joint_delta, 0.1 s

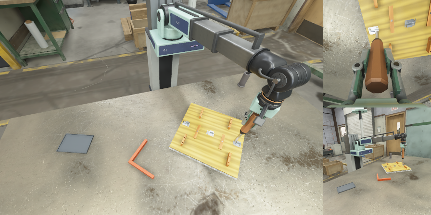R joints -6 96 155 155 0 -95 -123, 813 83 183, 0 0 -100, -77 -63 0, 27. Torso joints 605. Base. Camera 1029 -334 670, -61 16 -77, 26 96 -1

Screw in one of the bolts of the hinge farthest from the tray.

R500495499499497509500482
